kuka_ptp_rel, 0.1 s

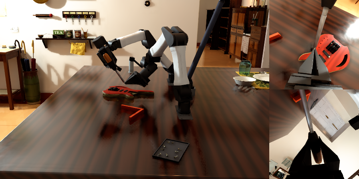R joints 29 44 61 16 14 3, 443 102 955, -28 95 -13, -82 -17 54, 29. L joints 60 14 117 38 138 -106, 369 75 853, 71 26 -66, 33 -94 -2, 1. Camera 263 1599 1262, 4 -96 -28, -100 -4 1

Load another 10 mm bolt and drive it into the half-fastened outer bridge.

R: PTP_REL {A1 0.00, A2 0.00, A3 -0.06, A4 0.16, A5 0.00, A6 -0.10}
R: GRIP(19.3)
L: PTP_REL {A1 -0.01, A2 0.00, A3 -0.09, A4 0.10, A5 0.00, A6 0.01}
L: GRIP(0.0)
